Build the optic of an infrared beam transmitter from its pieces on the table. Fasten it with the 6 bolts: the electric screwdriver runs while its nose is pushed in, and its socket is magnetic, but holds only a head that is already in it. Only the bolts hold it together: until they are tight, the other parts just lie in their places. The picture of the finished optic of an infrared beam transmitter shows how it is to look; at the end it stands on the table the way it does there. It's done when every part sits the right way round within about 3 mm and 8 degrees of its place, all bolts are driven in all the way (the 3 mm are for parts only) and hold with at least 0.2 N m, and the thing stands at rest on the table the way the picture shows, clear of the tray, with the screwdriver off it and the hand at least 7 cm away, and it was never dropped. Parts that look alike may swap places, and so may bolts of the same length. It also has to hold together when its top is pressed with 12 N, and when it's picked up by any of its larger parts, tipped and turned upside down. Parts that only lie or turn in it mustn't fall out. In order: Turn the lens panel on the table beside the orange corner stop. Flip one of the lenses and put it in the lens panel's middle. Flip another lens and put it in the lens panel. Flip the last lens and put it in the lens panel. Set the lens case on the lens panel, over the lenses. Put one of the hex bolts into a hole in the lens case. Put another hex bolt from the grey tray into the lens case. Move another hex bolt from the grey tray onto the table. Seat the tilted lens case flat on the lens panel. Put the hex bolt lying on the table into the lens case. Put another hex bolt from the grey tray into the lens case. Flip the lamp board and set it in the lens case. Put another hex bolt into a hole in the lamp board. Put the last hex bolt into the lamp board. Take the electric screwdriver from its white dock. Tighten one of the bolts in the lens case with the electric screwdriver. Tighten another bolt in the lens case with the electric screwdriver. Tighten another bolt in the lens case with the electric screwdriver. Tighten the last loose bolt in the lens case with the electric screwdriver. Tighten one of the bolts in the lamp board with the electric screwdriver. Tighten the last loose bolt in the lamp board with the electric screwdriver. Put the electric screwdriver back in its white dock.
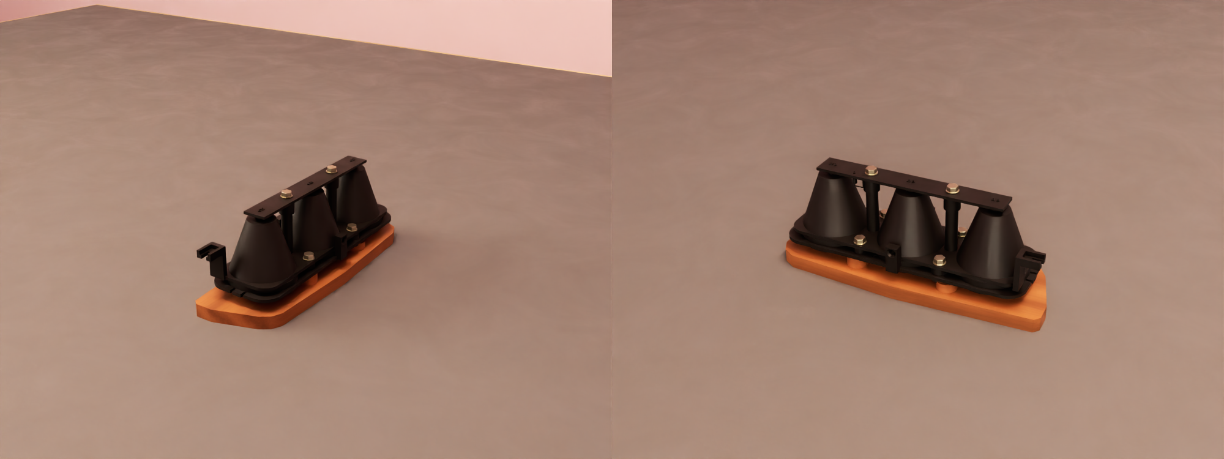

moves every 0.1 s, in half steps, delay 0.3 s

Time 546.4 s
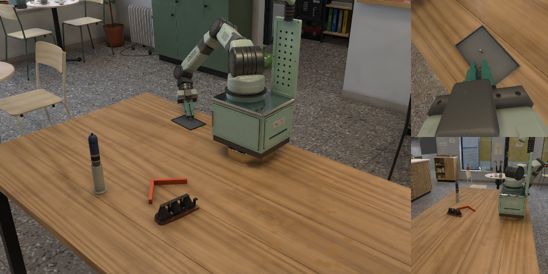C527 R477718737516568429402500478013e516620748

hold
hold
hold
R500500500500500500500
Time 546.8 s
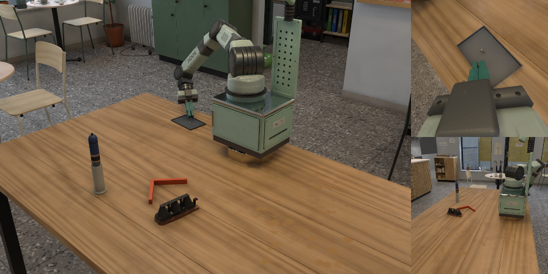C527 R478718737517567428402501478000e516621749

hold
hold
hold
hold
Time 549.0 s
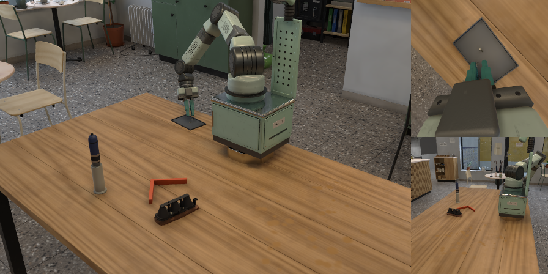C527 R477717737510589456402501479013e517599745

R498496500516500504500
hold
hold
hold
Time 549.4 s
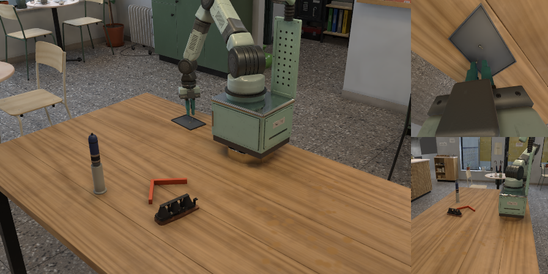C527 R478715737503599489402500479013e507582733

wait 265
R502500498500504500500
R502498498498512500500
R503496496494526501500
R505496495490540501500
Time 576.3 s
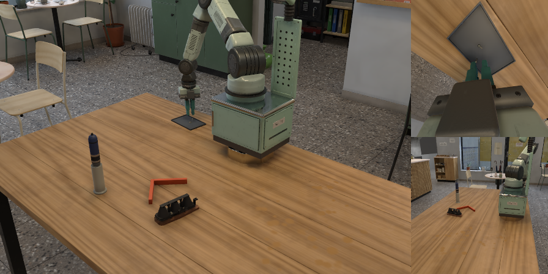C527 R477715736502600491402500479013e505581732

R505500491488548500500
R507504493488552500500
R505506493488544500500
R503508496492528499500
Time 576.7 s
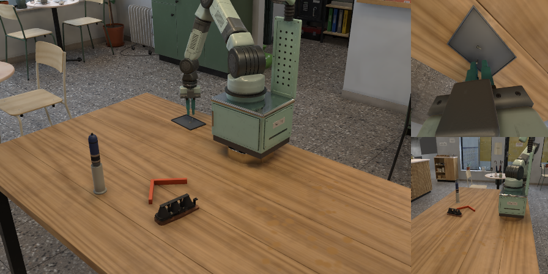C527 R478714736500599487400499496013e508581733

R500506498496516499500
R500504500
hold
hold
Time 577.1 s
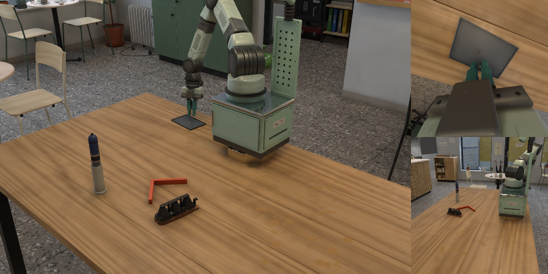C527 R479715734495598480403501526013e513583736

hold
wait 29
R500500500496500501500
R500500500490502503500
R502502500477504507497
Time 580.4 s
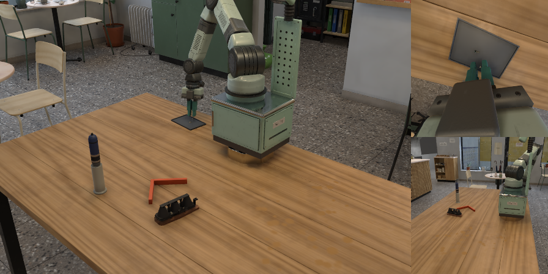C527 R479716734495598480404501528013e513583736

R500506500462506513507
R502506502447508519500
R500504502440510522500
R499504504445510521500
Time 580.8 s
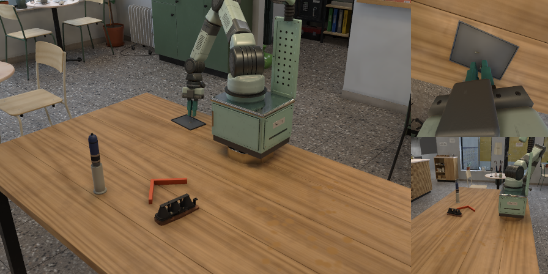C527 R479716734491595469405501530009e519587740

R500504502457506516500
R500504500472504510500
hold
hold
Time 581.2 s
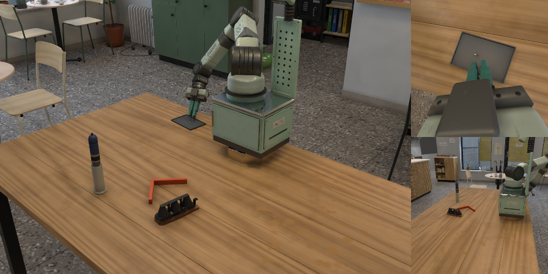C527 R479717735476574437407500536010e540609749

hold
R500500500
hold
hold
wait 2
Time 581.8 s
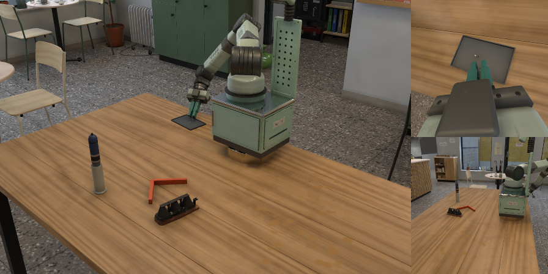C527 R479717735473568432407500537010e543616750

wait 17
R500502500
R500504500
R500506500
R500508500
R500508500
R500506500
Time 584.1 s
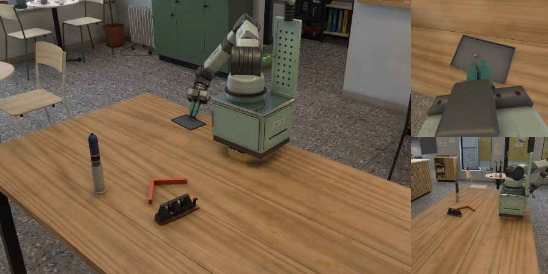C527 R479718735473568432407500537010e543617750

hold
R500502500
R500502500500500500490
hold
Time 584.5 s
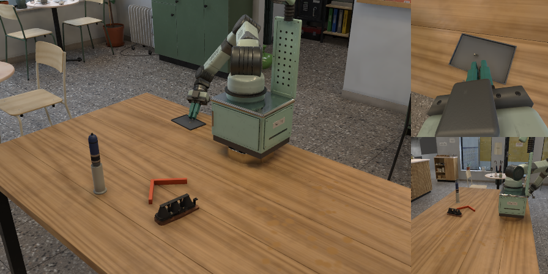C527 R479719735473568432407500537010e543618750

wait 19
R500498498
R500494498
R495484493498502498500
R490472487499502494500
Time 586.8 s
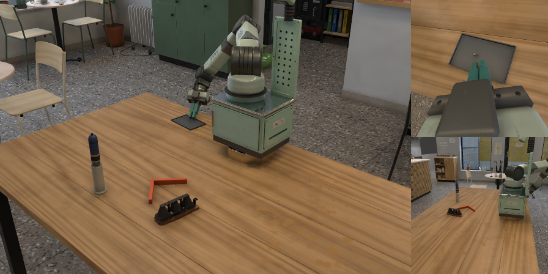C527 R479719735473568432407500537006e543618750

R478460471498506488500
R466454451496510483500
R455454431495512477500
R448458418496514471500
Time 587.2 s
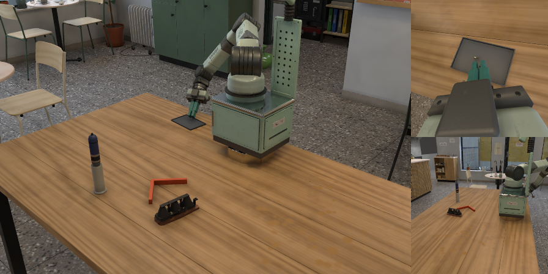C527 R478716733474568432407502538006e542615750

R446464408496518467500
R443468401495520465500
R445474398495522463500
R449476398497522463500
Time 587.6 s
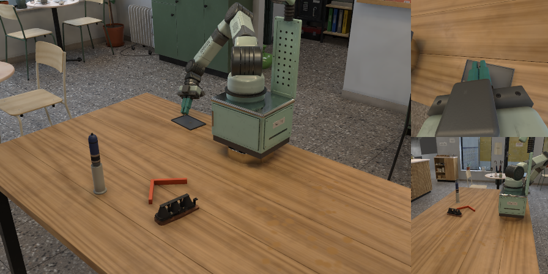C527 R469707721479570432413518545006e532603747

R454480395497522463500
R458484395499522464500
R462486392499522462500
R464486390499524460500
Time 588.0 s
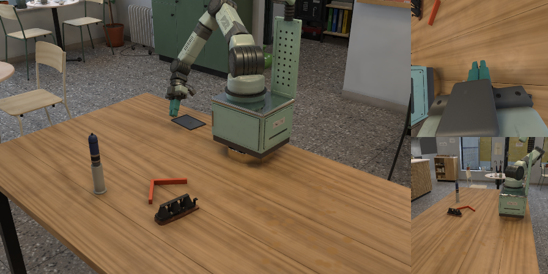C527 R458701700488573433428540557006e513592741

R471488389501524462500
R475490386501524462500
R481492386503524462500
R485494385503526460500
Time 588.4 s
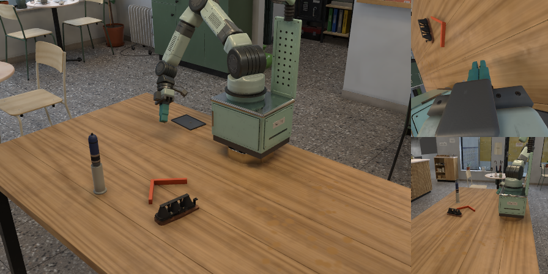C527 R450698678498575433452558566006e493585729

R491496388505526460500
R495496384505524460500
R502498381505524460500
R507498386507524463500
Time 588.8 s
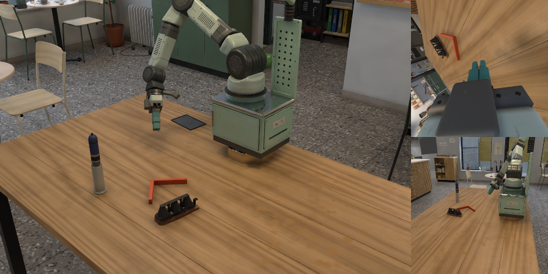C527 R446697657506575435478565573006e477581713

R513500389507524463500
R515500387509524463500
R521500388509524463500
R526500384511524463500
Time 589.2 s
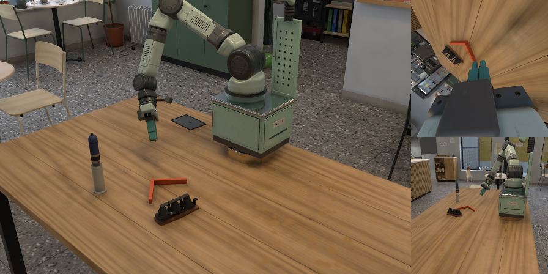C527 R446696630517575436514562577006e465580694

R531504389511522465500
R535506390511522465500
R538508394511522465500
R542510395512520467500
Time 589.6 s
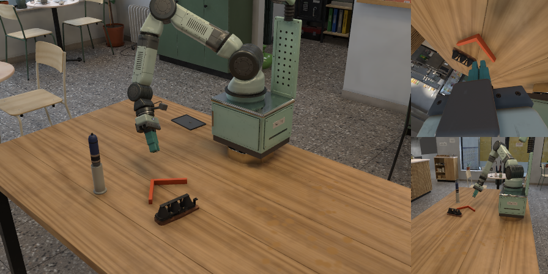C527 R450696607527574438542549576006e458581674

R546514395512520467500
R548516398512520469500
R549518408512518473500
R550520412511514475500
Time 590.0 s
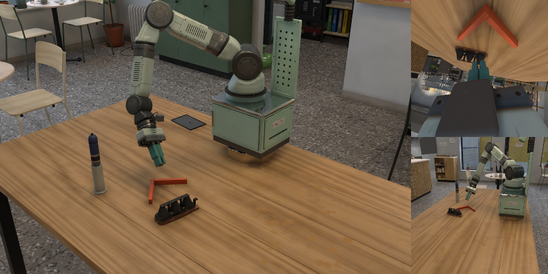C527 R458698584536571439563529572006e455584654

R542522425509512481500
R534522442508510485500
R523518463505506491500
R515514478
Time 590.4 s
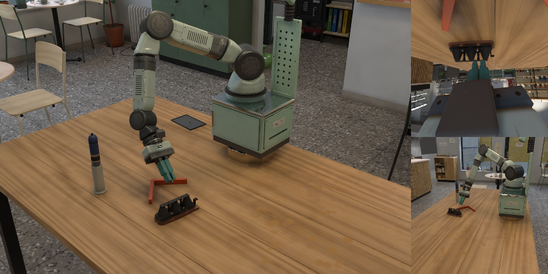C527 R468702564543568441576509565006e455590637

R505506491500502498500
R503502496
hold
hold
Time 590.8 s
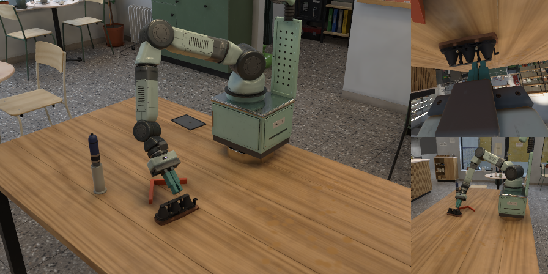C527 R474705555545568442579500562006e455595629

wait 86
R500504500
R502506498
R502508498
R500506498
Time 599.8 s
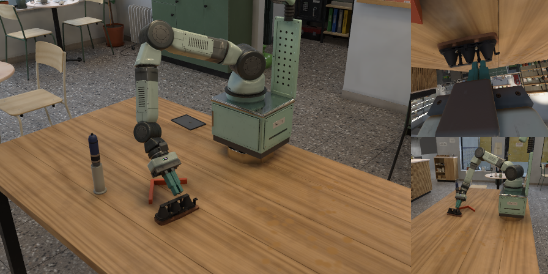C527 R474706555545567441579500561006e455595628

R500506498
R500506500
R500504500
hold
